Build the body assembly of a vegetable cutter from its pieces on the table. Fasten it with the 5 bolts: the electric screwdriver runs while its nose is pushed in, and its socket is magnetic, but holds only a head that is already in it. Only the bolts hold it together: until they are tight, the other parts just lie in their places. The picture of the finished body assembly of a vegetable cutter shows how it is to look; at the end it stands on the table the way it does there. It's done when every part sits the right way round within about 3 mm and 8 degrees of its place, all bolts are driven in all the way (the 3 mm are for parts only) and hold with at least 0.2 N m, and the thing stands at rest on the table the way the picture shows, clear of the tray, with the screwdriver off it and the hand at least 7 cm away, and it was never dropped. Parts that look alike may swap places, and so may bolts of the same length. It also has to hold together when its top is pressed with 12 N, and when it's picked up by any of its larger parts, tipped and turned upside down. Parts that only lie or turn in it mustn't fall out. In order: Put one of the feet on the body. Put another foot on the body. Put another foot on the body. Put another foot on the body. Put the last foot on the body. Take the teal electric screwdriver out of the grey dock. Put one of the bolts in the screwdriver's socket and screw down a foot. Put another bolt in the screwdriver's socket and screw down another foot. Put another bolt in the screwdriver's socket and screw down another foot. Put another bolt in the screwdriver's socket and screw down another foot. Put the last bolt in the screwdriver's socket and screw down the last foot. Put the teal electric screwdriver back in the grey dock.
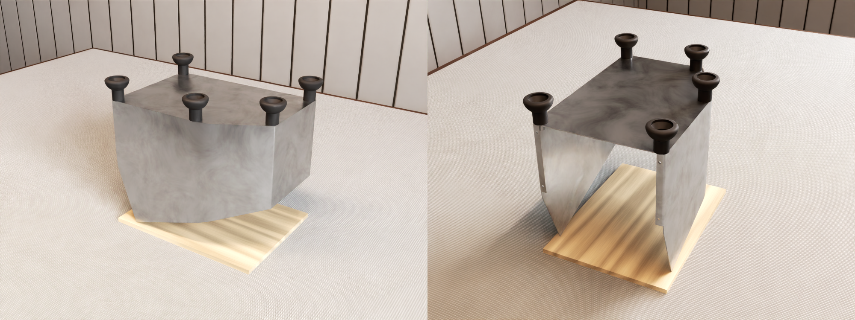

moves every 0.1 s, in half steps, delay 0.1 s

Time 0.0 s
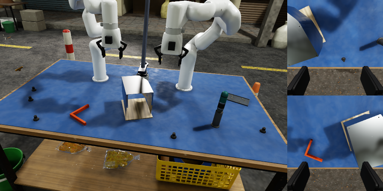C532 R457598505500600500599500484089e404537598 L534596482500600500599500484089e618548546

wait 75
R498502498500500500460
R493512491500502500460
R481524481500506500460
R470538470500516500460
R461544459500526500463
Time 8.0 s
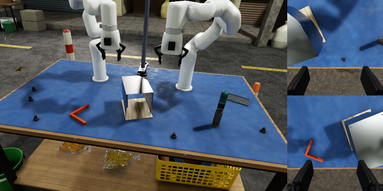C532 R455601503500600500598500482073e404537597 L534596482500600500599500485089e618548546

R449550456500532500500
R441548455498534500500
R435544457498534500500
R429542459500536500500
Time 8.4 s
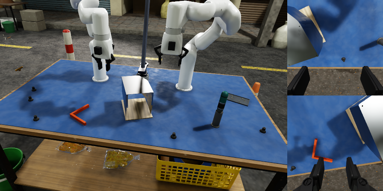C532 R444611494500600500592500461037e408536594 L534596482500600500599500485089e618548546

R425536460500536500500
R423534460498536500500
R422532464498536500500
R420532468500536500500
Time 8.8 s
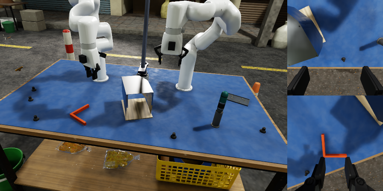C532 R428619485500600500578500438036e411535588 L534596482500600500599500485089e618548546

R418532466500536500500
R420528466498534500500
R422530468498534500500
R422530468498536500500
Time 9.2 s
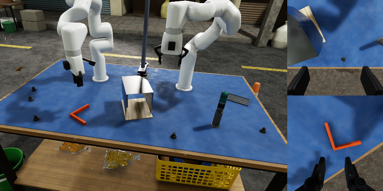C532 R411626478500600500559500419036e415536580 L534596482500600500599500485089e618548546

R422530470500536500500
R424528470500534502500
R418530472500534502500
R416530474498532500500
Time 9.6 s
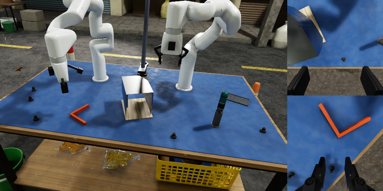C532 R393633471500600501535500406036e418538569 L534596482500600500599500485089e618548546

R412530473498520500500
R410536473498508500500e503532432
R412542473
R416546476
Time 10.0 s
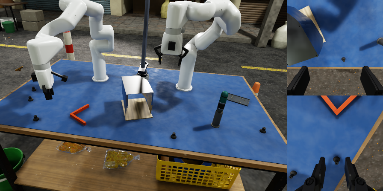C532 R374640465500600500519500402036e419544555 L534596482500600500599500485089e618548546

R421554478
R431560483500500500500
R449564488
R468560494
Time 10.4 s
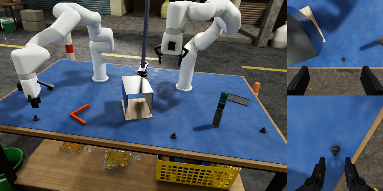C532 R357652460501600501519500402036e415553542 L534596482500600500599500485089e618548546

R488548495
R498532500
R500516500
hold
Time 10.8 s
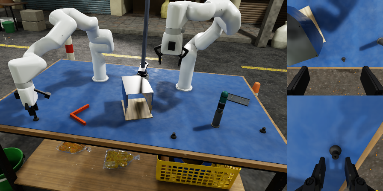C532 R352662459500600500519500402036e412558537 L534596482500600500599500484089e618548546

hold
hold
hold
hold
hold
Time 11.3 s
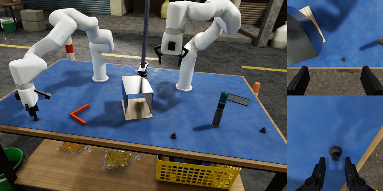C532 R352663460500600500519500402036e412559537 L534596482500600500599500485089e618548546

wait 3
R500504498
R500510498
R500516498
R498516498
R498516498
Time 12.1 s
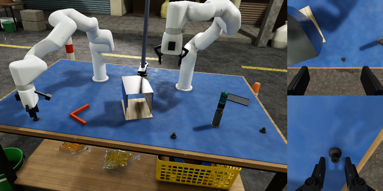C532 R352665459500600500519500402036e412559536 L534596482500600500599500485089e618548546

R500514500
R500512502
R500510502
R498506500
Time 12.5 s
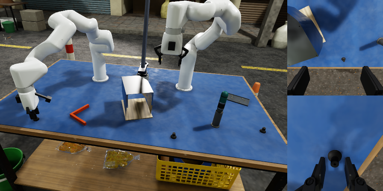C532 R352668459500600500519500402036e411561535 L534596482500600500599500485089e618548546

R500504498
R500502500
hold
hold
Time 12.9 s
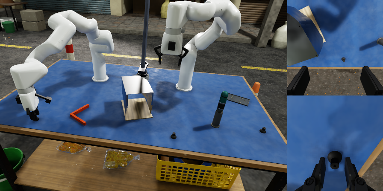C532 R352669459500600500519500402036e411561534 L534596482500600500599500485089e618548546

hold
hold
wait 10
R500500500500500500464
hold
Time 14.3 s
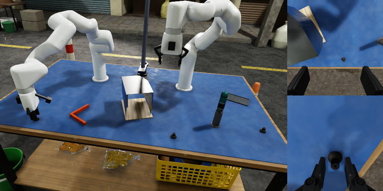C532 R352669459500600500519500402036e411561534 L534596482500600500599500485089e618548546

hold
hold
hold
hold
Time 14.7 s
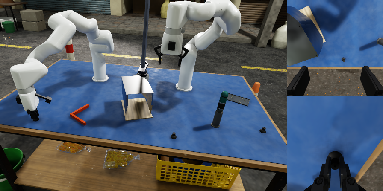C532 R352669459500600500519500402015e411561534 L534596482500600500599500485089e618548546

hold
hold
R500496500 L496500502500498502460
R500486500 L482502505502494506460
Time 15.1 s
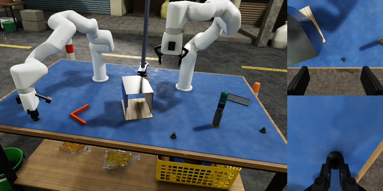C532 R352669459500600500519500402015e411561534 L534596482500600500599500485089e618548546

R500470500e509490509 L467502508503488512460
R506454502498502496500 L461504509504480520500
R518442507499502490500 L461504509506474527464
R531440518498504480500 L463504509508472529500
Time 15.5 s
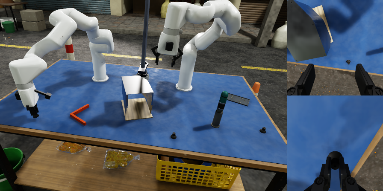C532 R353661460502600499518498402015e412559537 L527597483488599502599512497068e618548546

R548444528498506472500 L461502511510472529500
R558444530496508468500 L459502509512472529500
R564446527497506466500 L459502509514472527500
R566448531499506466500 L459502509514474527500
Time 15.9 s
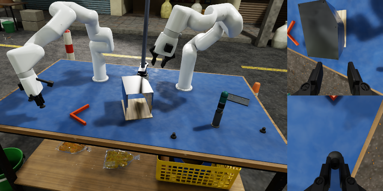C532 R364649465522597495513493401015e411550546 L519597486468595506593530519046e622551546

R568448531499506466500 L461502507516474529500
R572450527499506466500 L463502509518474529500e526522496
R576454528499506464500 L463502509518474527500
R574454530499506466500 L461504511520476528500
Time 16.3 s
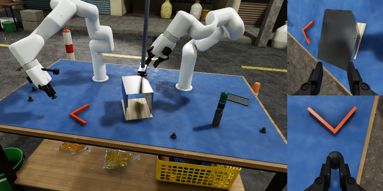C532 R379638471545589492506489401015e410544556 L510598487449585509580544541046e626554546

R572450533501506466500 L461506509522476528500
R574450532501504466500 L464502505522478528500
R576452532501504464500 L461500507522480528500
R576454532501506464500 L461502509524480526500
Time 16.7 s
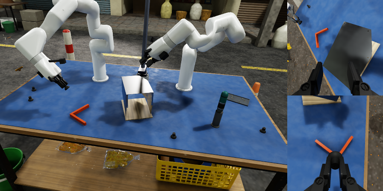C532 R395627478565575490499488401015e410540565 L502598489431572511562549561046e629557544

R574456534501506466500 L461502511526480526500
R574456534501504466500 L463502509526482526500
R574458534501504466500 L463500507526484526500
R576460532501504466500 L463500509528486526500
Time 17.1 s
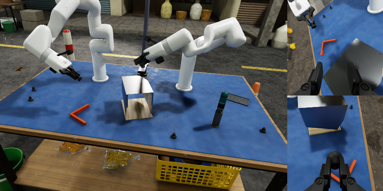C532 R411617485581557487492489401015e410537575 L493598491418555513543545578046e631561540

R576458532501504466500 L465500509530486526500
R578458530501502466500 L465498505530486526500
R574458526501502466500 L463498507530488524500
R576462524503500464500 L463500507530490524500
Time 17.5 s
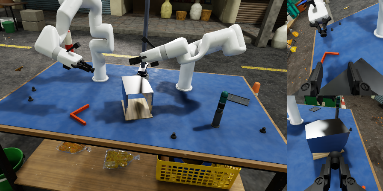C532 R428608492592535485487492401015e411536584 L486598493408535515527533591046e633569530

R573466521503502466500 L465498507530492524500
R573470519503502466500 L467500508530492524500
R571472517502502468500 L465500507532494524500
R563478515502500474500 L464500505532496524500
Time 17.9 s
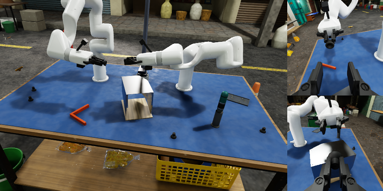C532 R444601496598511485485498401015e412535589 L478598494402514516518514597046e632583518

R548484508499502482500 L464498505527498520500
R538490503 L461500507515498511500
R528496500500500496500 L461500507506498504500
R514498497 L472500504
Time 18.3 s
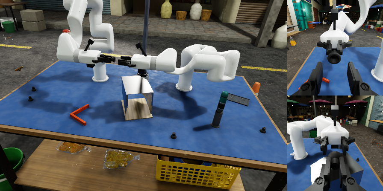C532 R454598498599500484484500401015e413535591 L469598496401500516516500599046e625600506

R512500499 L484500501
R508500499 L490498501
R506502500 L492498501
R504502500
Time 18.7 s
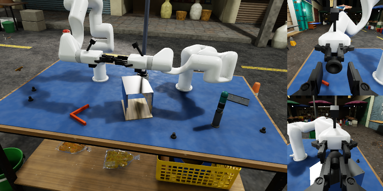C532 R456598497599500484484500401015e413535591 L466598497401500516516500599046e621601503

R504500500 L496500500
L498500502
R500500498
hold
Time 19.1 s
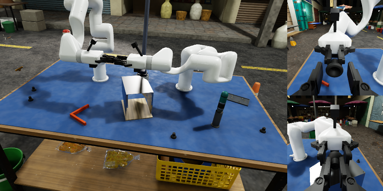C532 R457598498599500484484500401015e413535592 L465598496401500515515500599046e620601502

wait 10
L500500500500500500460
L500500500500500500460
L500500500500500500460
hold
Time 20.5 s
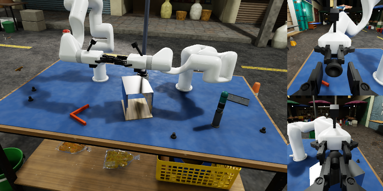C532 R457598497599500484484500401015e413535591 L465598496401500515515500599044e620601502

L500500500500500500460
R500500500
hold
hold
